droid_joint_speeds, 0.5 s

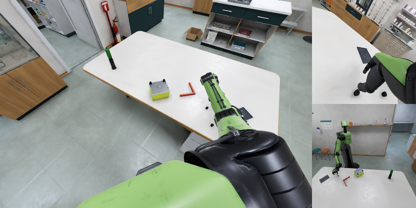R joints 22 40 60 -102 112, 396 -589 845, 1 -5 -100, -68 -73 3, 20, tips 15 23 124, 15 71 125, 7 43 74, -10 41 66. Torso joints 762. Base. Head -22 56. Camera 116 -27 1505, 52 -21 -83, -38 -93 0

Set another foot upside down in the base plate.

[-0.12, -0.06, 0.06, -0.09, 0.14, 0.79, 0.000, 0.000, 0.000, 0.000, 0.000, 0.000, 0.000, 0.000, 0.000, 0.000, 0.000, 0.000, 0.000, 0.000, 0.000, 0.000, 0.00, 0.00]
